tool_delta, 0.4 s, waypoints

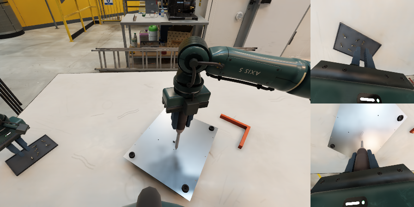R 77 325 289, 0 100 0, 98 0 22, 30. L -477 466 283, 0 100 0, -31 0 -95, 13. Base. Camera 517, 0 65 76, 100 0 0

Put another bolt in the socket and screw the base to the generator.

R500500502500500500471 L500500500
